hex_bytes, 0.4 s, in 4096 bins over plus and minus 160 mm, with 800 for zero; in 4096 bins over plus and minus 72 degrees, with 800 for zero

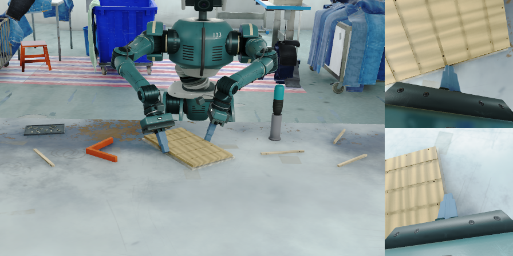R -73 684 1606, 32 82 -48, -81 -2 -59, 0. L 79 683 1724, -30 95 -3, -12 -1 99, 0. Base. Camera 705, 1 35 94, 100 -3 0

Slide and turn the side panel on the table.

7D27A27E084C7FA79EFFF84F8D481C827803790FEC800800800
